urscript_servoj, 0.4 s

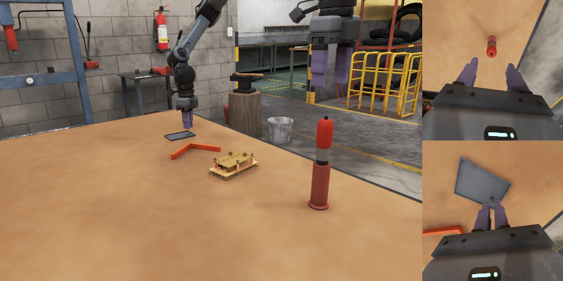R joints 11 56 -53 88 -49 -32 -29, 303 -376 48, 0 0 -100, -82 -57 0, 14. L joints 78 70 -103 135 -75 -19 -116, 288 300 303, 0 0 -100, -100 -3 0, 62. Torso joints 617. Base. Camera 819 714 400, -47 -82 -33, -86 51 -4
servoj([0.1926, 0.9690, -0.9229, 1.5356, -0.8624, -0.5668, -0.5097]) # right
rq_move(217) # right
servoj([1.3700, 1.2169, -1.8004, 2.3499, -1.3114, -0.3403, -2.0199]) # left
rq_move(86) # left
set_torso([0.617])
set_base([0.000, 0.000, 0.0000])

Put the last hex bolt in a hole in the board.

servoj([0.2214, 0.9266, -0.9399, 1.4081, -0.8287, -0.5198, -0.6063]) # right
set_base([0.000, 0.000, 0.0002])
